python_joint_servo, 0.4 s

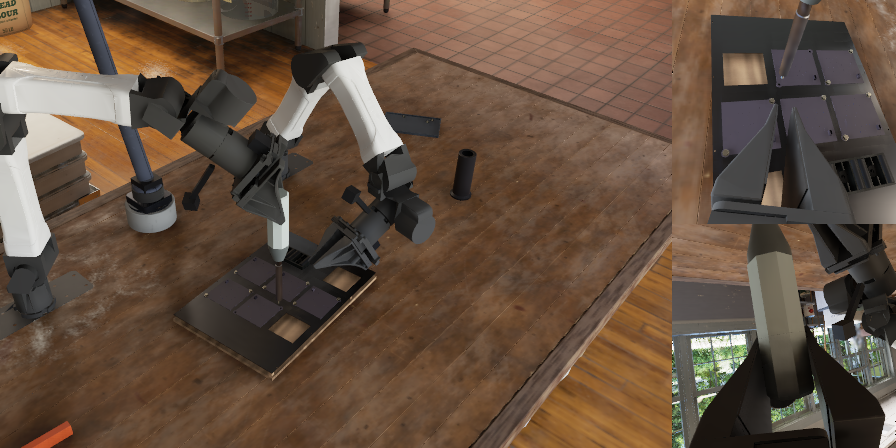R joints 40 0 94 33 90 -1, 393 -19 226, 61 51 -61, -65 76 -1, 34. L joints 11 33 100 47 30 92, 408 58 87, -16 -85 -50, -98 17 2, 12. Camera 1034 -653 883, -51 62 -60, 75 66 4
right.servo_j([0.701, 0.003, 1.644, 0.582, 1.573, -0.009])
right.gripper.move(0.034)
left.servo_j([0.196, 0.567, 1.737, 0.817, 0.527, 1.614])
left.gripper.move(0.012)

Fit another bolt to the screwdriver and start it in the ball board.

right.servo_j([0.701, 0.003, 1.673, 0.556, 1.572, -0.007])
right.gripper.move(0.024)
